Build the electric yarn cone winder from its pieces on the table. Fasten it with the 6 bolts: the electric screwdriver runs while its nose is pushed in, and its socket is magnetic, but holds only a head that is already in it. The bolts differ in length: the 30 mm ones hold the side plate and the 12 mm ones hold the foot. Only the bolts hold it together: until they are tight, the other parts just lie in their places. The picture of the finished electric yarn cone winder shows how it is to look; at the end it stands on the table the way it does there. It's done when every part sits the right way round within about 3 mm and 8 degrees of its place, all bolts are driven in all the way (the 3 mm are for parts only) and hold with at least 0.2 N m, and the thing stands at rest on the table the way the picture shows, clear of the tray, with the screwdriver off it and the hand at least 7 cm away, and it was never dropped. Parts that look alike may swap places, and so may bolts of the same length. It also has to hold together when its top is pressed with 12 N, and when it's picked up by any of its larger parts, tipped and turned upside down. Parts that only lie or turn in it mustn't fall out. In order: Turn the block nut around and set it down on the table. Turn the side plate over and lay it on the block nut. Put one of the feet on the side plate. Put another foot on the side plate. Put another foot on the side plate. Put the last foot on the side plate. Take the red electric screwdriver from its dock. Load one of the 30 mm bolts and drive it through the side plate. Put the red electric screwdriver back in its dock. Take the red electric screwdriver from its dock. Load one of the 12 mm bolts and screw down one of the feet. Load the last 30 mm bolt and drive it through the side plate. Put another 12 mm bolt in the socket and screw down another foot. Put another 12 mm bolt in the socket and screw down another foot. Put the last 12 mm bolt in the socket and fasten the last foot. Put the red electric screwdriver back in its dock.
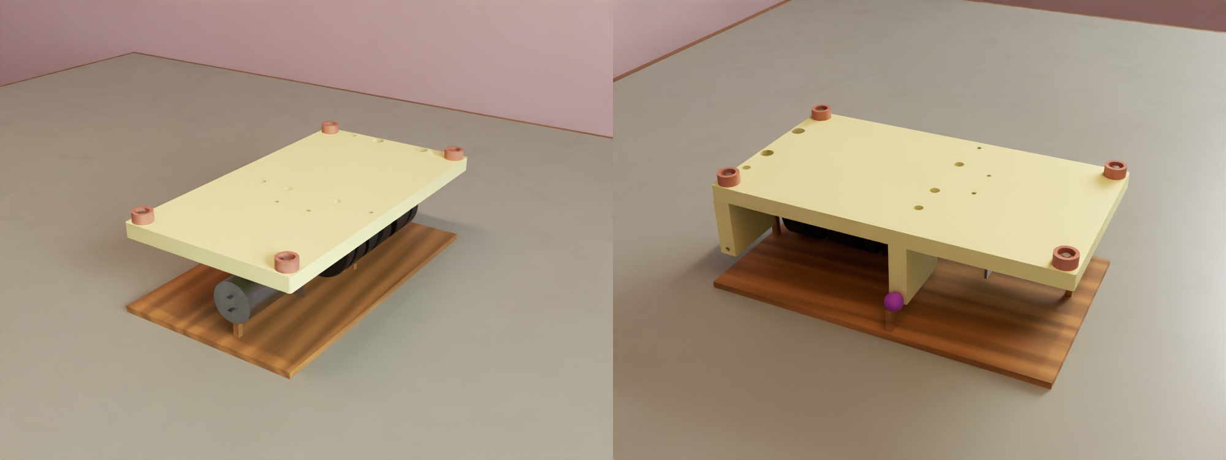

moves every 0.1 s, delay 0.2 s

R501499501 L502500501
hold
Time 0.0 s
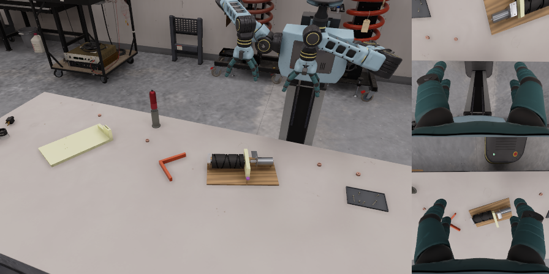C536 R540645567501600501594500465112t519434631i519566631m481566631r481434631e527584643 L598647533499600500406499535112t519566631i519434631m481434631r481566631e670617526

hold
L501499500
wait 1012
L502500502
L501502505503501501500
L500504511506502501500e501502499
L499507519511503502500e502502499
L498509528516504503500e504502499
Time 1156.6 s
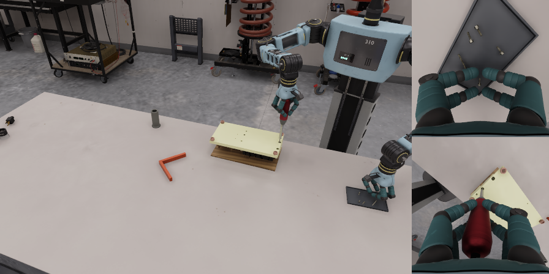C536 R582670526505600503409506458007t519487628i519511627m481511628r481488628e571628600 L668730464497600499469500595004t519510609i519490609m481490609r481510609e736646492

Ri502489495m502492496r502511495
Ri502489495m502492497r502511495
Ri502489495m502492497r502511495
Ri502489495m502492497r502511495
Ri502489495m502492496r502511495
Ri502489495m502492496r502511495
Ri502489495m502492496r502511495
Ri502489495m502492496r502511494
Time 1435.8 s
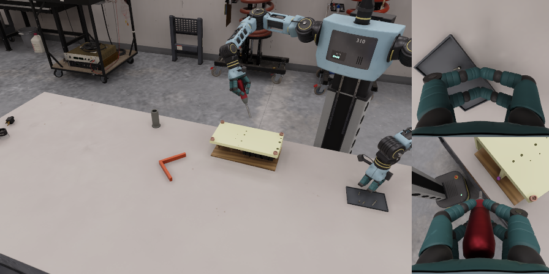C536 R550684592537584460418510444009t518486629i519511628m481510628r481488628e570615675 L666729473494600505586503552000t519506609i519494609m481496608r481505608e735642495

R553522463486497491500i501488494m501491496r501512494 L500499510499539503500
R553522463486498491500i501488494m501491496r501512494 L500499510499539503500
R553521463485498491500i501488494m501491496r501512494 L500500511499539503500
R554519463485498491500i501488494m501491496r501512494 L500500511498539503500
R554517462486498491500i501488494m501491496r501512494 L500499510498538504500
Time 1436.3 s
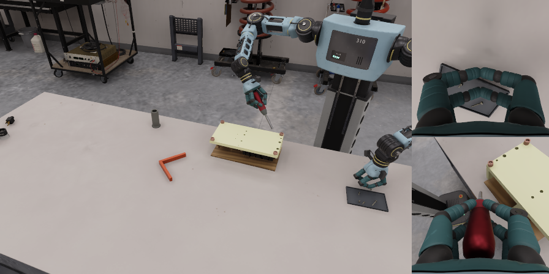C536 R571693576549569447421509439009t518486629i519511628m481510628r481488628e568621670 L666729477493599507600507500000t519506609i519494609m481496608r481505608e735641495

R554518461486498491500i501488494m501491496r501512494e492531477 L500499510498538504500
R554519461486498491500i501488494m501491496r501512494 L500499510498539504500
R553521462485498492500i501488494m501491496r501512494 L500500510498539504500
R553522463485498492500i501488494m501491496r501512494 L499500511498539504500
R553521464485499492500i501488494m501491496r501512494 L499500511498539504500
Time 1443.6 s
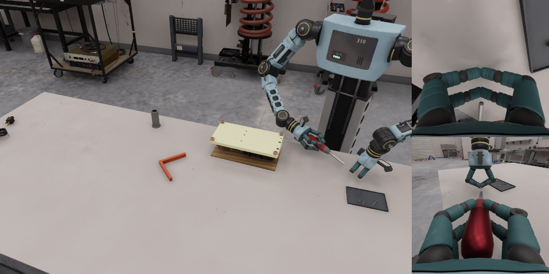C536 R630717530566520428426500432008t519486629i519511628m481510628r481488628e584672638 L664729494486598515427500432000t519506609i519494609m481496608r481504608e738639495

Ri501488495m501491496r501513494
Ri501488495m501491496r501513494
Ri501488495m501491496r501513494
Ri501488494m501491496r501513494
Ri501488494m501491496r501513494
Ri501488494m501491496r501513494
Ri501489494m501491496r501513494
Ri501489494m501491496r501513494
Ri501489494m501491496r501513494
Ri501489495m501491496r501513494
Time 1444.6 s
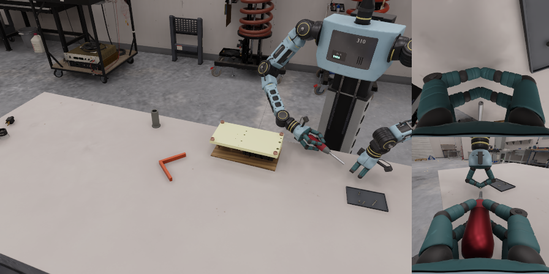C536 R630717530566520428426500432008t519486629i519511628m481510628r481488628e584672638 L664729494486598515427500432000t519506609i519494609m481496608r481504608e738639495

Ri501489495m501491496r501513494
Ri501489495m501491496r501513494
Ri501489495m501491496r501513494
Ri501489495m501491496r501513494
Ri501489495m501491496r501513494
Ri501489495m501491496r501513494
Ri501489495m501491496r501513494
Ri501489495m501491496r501513494
Ri501489495m501491496r501513494
Ri501489495m501491496r501513494
Ri501489495m501491496r501513494
Ri501489495m501491496r501513494
Ri501489495m501491496r501513494
Ri501489495m501491496r501513494
Ri501489495m501491496r501513494
Ri501489495m501491496r501513494
Ri501489495m501491496r501513494
Ri501489495m501491496r501513494
Ri501489495m501491496r501513494
Ri501489495m501491496r501513494
Ri501489495m501491496r501513494
Ri501489495m501491496r501513494
Ri501489495m501491496r501513494
Ri501489495m501491496r501513494
Ri501489495m501491496r501513494
Ri501489495m501491496r501513494
Rt500506497i501489495m501491496r501513494
Ri501489495m501491496r501513494
Ri501489495m501491496r501513494
Ri501489495m501491496r501513494
Ri501489495m501491496r501513494
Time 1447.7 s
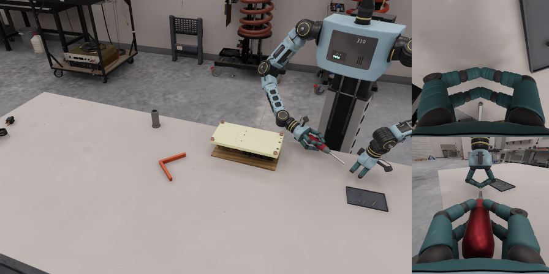C536 R630717530566520428426500432008t519487629i519511628m481510628r481488628e584672638 L664729494486598515427500432000t519506609i519494609m481496608r481504608e738639495

Ri501489495m501491496r501513494
Rt499505498i501489495m501491496r501513494
Ri501489495m501491496r501513494
Ri501489495m501491496r501513494
Ri501489495m501491496r501513494
Ri501489495m501491496r501513494
Ri501489495m501491496r501513494
Ri501489495m501491496r501513494
Ri501489495m501491496r501513494
Ri501489495m501491496r501513494
Ri501489495m501491496r501513494
Ri501489495m501491496r501513494
Ri501489495m501491496r501513494
Ri501489495m501491496r501513494
Ri501489495m501491496r501513494
Ri501489495m501491496r501513494
Ri501489495m501491496r501513494
Ri501489495m501491496r501513494
Ri501489495m501491496r501513494
Ri501489495m501491496r501513494
Ri501489495m501491496r501513494
Ri501489495m501491496r501513494
Ri501489496m501491496r501513494
Ri501489496m501491496r501513494
Ri501489495m501491496r501513494
Ri501489495m501491496r501513494
Ri501489495m501491496r501513494
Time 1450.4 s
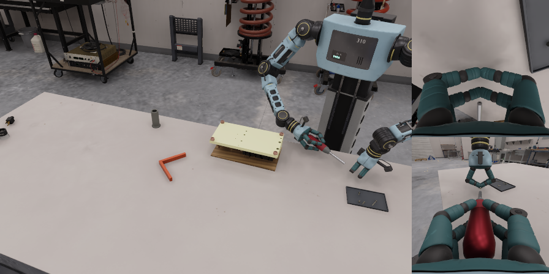C536 R630717530566520428426500432008t519486629i519511628m481510628r481488628e584672638 L664729494486598515427500432000t519506609i519494609m481496608r481504608e738639495

Ri501489495m501491496r501513494
Ri501489495m501491496r501513494
Ri501489495m501491496r501513494
Ri501489495m501491496r501513494
Ri501489495m501491496r501513494
Ri501489495m501491496r501513494
Ri501489495m501491496r501513494
Ri501489495m501491496r501513494
Ri501489495m501491496r501513494
Ri501489495m501491496r501513494
Ri501489495m501491496r501513494
Ri501489495m501491496r501513494
Ri501489495m501491496r501513494
Ri501489495m501491496r501513494
Ri501489495m501491496r501513494
Rt499505499i501489495m501491496r501513494
Ri501489495m501491496r501513494
Ri501489495m501491496r501513494
Ri501489495m501491496r501513494
Ri501489495m501491496r501513494
Ri501489495m501491496r501513494
Ri501489495m501491496r501513494
Ri501489495m501491496r501513494
Ri501489495m501491496r501513494
Ri501489495m501491496r501513494
Ri501489495m501491496r501513494
Ri501489495m501491496r501513494
Rt500506498i501489495m501491496r501513494
Ri501489495m501491496r501513494
Ri501489495m501491496r501513494
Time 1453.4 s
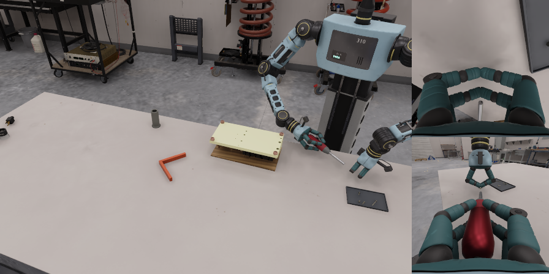C536 R630717530566520428426500432009t518486629i519511628m481510628r481488628e584672638 L664729494486598515427500432000t519506609i519494609m481496608r481504608e738639495

Ri501488495m501491496r501513494
Ri501488494m501491496r501513494
Ri501488494m501491496r501513494
Ri501488494m501491496r501513494
Ri501488494m501491496r501513494
Ri501489495m501491496r501513494
Ri501489495m501491496r501513494
Ri501488494m501491496r501513494
Ri501488494m501491496r501513494
Ri501488494m501491496r501513494
Ri501488494m501491496r501513494
Ri501489495m501491496r501513494
Ri501489495m501491496r501513494
Ri501488494m501491496r501513494
Ri501488494m501491496r501513494
Ri501488494m501491496r501513494
Ri501489495m501491496r501513494
Ri501489495m502491496r501513494
Ri502488494m502491496r501513494
Ri502488494m502491496r502513494
Ri502488494m502491496r502513494
Ri502488494m502491496r502513494
Ri502488494m502491496r502513494
Ri502488494m502491496r502513494
Ri502489494m502491496r502513494
Ri502489494m502491496r502513494
Ri502489494m502491496r502513494
Ri502488495m502491496r502513494
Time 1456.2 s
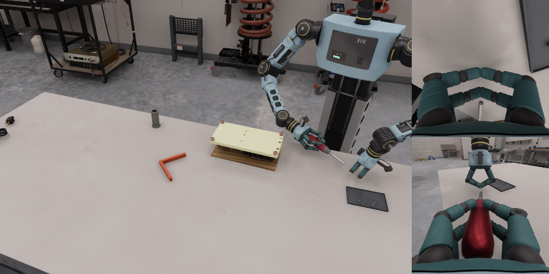C536 R630717530566520428426500432008t519487629i519511628m481510628r481488628e584672638 L664729494486598515427500432000t519506609i519494609m481496608r481504608e738639495

Ri502488495m502491496r502513494
Ri502489495m502491496r502513494
Ri502488494m502491496r502513494
Ri502488494m502491496r502513494
Ri502488494m502491496r502513494
Ri502488494m502491496r502513494
Ri502488494m502491496r502513494
Ri502488494m502491496r502513494
R501499500499500501500i502489494m502491496r502513494
R503499497494498506500i502489494m502491496r502513494 L499499502
R505498494489496510500i502489494m502491496r502513494
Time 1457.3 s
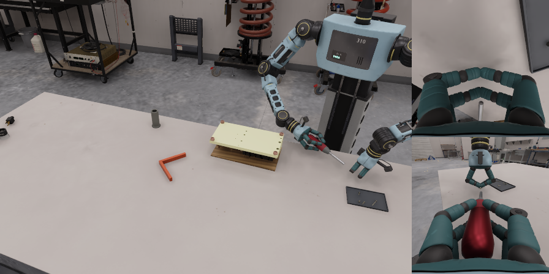C536 R630717530566520428426500432008t519487629i519511628m481510628r481488628e584672638 L664729494486598515427500432000t519506609i519494609m481496608r481504608e738639495

R506499491486495513500i502489495m502491496r502513494
R508499490487495513500i502489495m502491496r502513494
R508500491491497509500t499506497i502489495m502491496r502513494
R508500493i502489495m502491496r502513494
R505500496i502489495m502491496r502513494
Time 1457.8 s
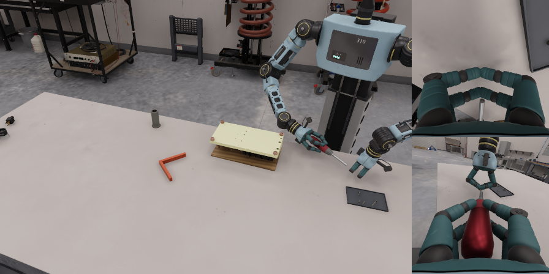C536 R633717527568519429432479430008t519487629i519511628m481510628r481488628e587674635 L663729495486598515427500432000t519506609i519494609m481496608r481504608e738639495

R503499499499500501500t499505498i502489495m502491496r502513494
R501499500i502489495m502491496r502513494
Ri502489495m502491496r502513494
Ri502489495m502491496r502513494
Ri502489495m502491496r502513494
Ri502489495m502491496r502513494
